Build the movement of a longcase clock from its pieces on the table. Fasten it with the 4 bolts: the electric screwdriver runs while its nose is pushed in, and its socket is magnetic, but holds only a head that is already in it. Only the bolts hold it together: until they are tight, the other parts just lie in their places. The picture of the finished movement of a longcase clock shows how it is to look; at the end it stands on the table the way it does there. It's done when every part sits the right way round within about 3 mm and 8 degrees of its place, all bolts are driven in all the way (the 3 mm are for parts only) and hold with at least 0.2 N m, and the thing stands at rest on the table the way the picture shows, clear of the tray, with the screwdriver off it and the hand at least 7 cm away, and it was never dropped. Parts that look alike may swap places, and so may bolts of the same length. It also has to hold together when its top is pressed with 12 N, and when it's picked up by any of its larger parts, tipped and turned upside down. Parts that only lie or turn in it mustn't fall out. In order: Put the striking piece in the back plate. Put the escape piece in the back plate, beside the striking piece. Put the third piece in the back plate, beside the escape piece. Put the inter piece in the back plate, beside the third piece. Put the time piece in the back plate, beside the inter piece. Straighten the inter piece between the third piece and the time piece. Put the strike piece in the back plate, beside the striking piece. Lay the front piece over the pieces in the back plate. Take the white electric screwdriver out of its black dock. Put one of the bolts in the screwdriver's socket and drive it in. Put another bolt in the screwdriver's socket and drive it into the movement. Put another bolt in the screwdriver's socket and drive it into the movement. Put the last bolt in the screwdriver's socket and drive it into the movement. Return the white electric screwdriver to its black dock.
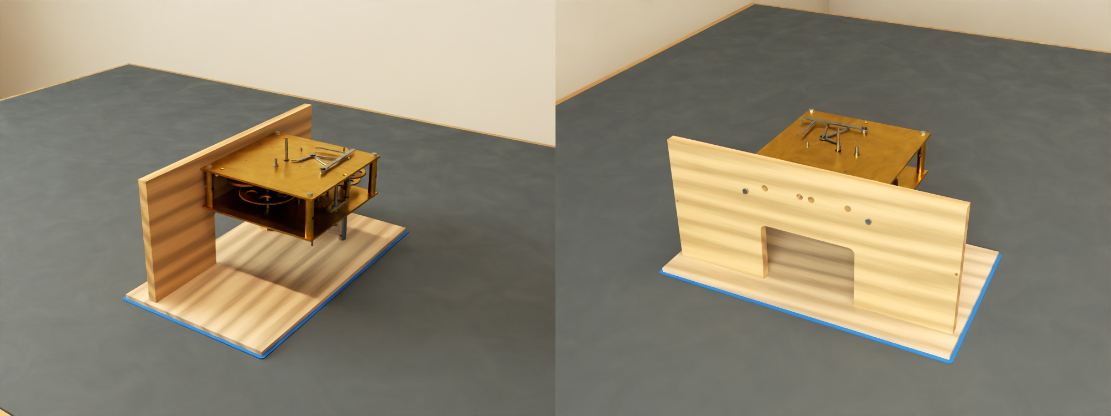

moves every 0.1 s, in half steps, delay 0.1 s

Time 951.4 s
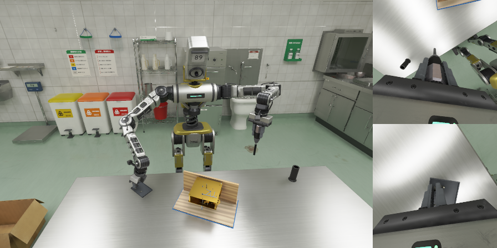C527 R419723478465593513533499594007e406640527 L597642491500600501428500569032e634594552

R496510500
R498510501
R498508501
hold
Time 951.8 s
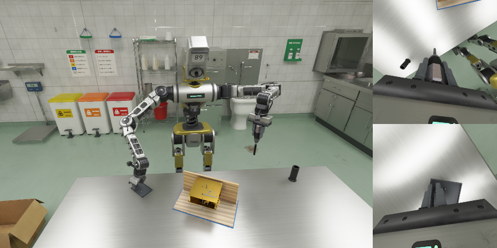C527 R419725478465593513533500594007e407641527 L597642491500600501428500569032e634594552

hold
R499506503500500500503
R499506503500500500503
hold
R498504501502500499497
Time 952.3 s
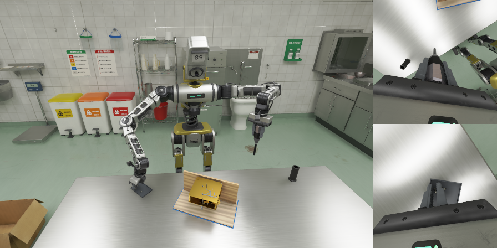C527 R419725478465593512533500594009e407641527 L597642491500600501428500569032e634594552

R498504501502500499490
R500502500
hold
hold
hold
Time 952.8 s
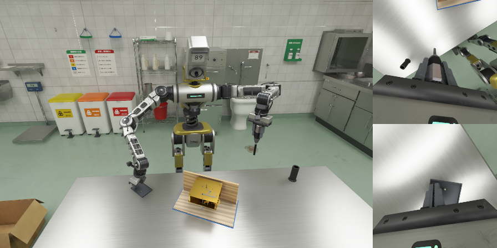C527 R419726478465593513533499594002e407641527 L597642491500600501428500569032e634594552

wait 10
R500498500499500498509
R502488499e493488497
R503482498499500494500
R513490494491502477500
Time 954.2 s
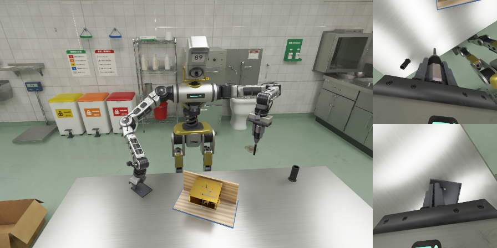C527 R419725478466593513533499594002e406640527 L597642491501600501428500569032e634595552

R520498490487502463500
R520502490486500462500
R516504492488500468500
R509508495493500481500
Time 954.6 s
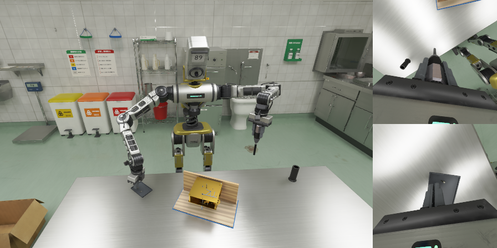C527 R423724476488599505534499594002e401637532 L597642491500600501428500569032e634595552

R503512498
R502514499
R501512502
hold
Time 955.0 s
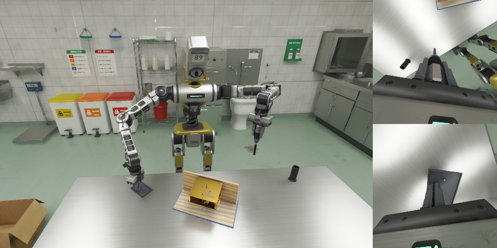C527 R424726476496600502534499594002e400638533 L597642491500600501428500569032e634595552

R498500501
R498492501
R498480501
R500468500
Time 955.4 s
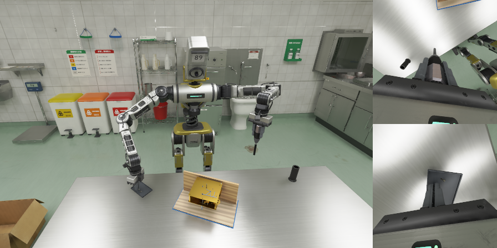C527 R424726476496600502534499594002e400638534 L597642491501600501428500569032e634595552

R500464500
R498468501
R500478500
R500490500
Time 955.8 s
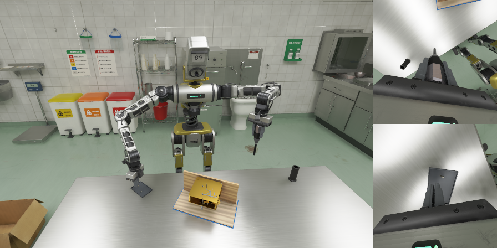C527 R424719476496600502534500594002e398634535 L597642491500600501428500569032e634595552

hold
hold
R500500500
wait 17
R514496501499496491500 L485498498500496500500
R537494503501492478500 L465498496500492500500
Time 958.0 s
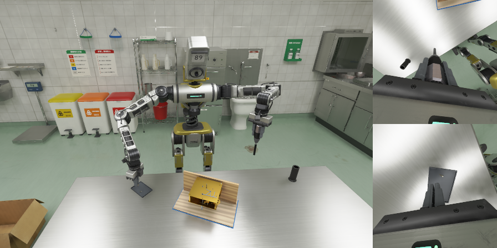C527 R424717476496600502534499594002e398634535 L597642491500600501428500569032e634595552

R561492505503486463500 L442498493499488503500
R581488507502482452500 L424498490500482504500
R590486506501482448500e503508501 L412498490500478504500
R592486505500482446500 L403498491498478504500e463482450
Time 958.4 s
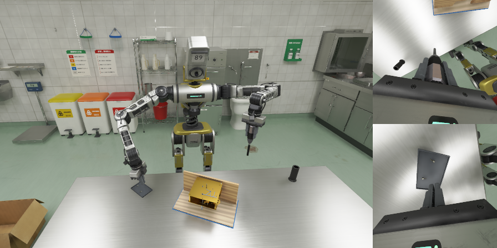C527 R436715477521598504523491597002e397635536 L585642489499600501421499562032e630593545

R592482505496482447500 L403498491499478505500
R590480506493484446500 L405498490500478504500
R589478507493486446500 L405500490500478504500
R587478508493486446500 L404500492500478504500e446484453
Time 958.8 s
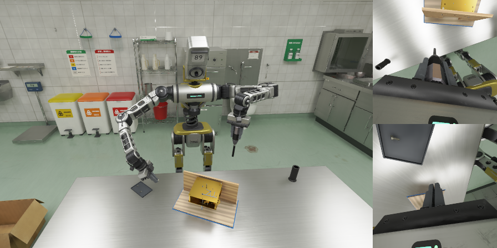C527 R457711478558581507505488599002e400639536 L564642487496600500412497547032e621590534

R584476508491486447500 L405498494500476504500
R583474506490488448500 L404496492500476504500
R568480504490492457500 L403498491501478506500
R546488503491496470500 L402500489501478506500e430492461
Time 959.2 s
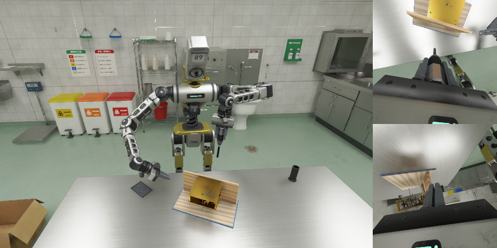C527 R476706480585553510491495600002e406649537 L542642485493600499405494531032e608588523

R524492502495498484500 L404498488500478504500
L404496488500478504500
R500500500 L404498488501478506500
L407498489501478506500e420496480
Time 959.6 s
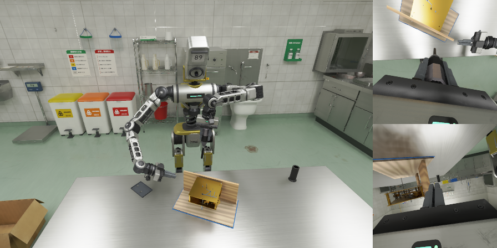C527 R482704480591540510489501599002e410653537 L521642483490599499402490514032e591587515

L407496489500478504500
L407496489500478504500
L417514490500482504500
L433538494500484504500
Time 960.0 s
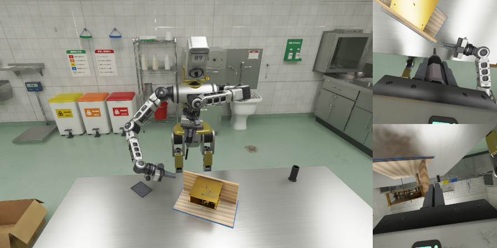C527 R482704480591540510489500599002e410654537 L499642480487599498401487497032e572587511

L458556497e464526494
L482566497
L493566497
L495558499
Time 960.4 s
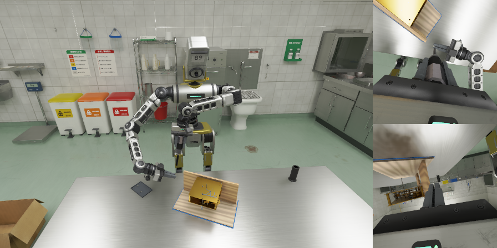C527 R482704480591540510489500599002e410653537 L489654479485599497402485490032e563593510

L495544499
L497534499500498500500
L500520500e497506499
hold
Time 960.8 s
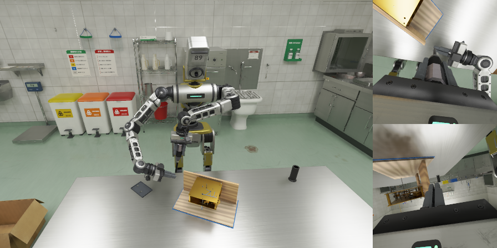C527 R482704480591540510489500599002e410653537 L488665479485599497402485489032e561599509

hold
hold
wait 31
L498500501
L498504504
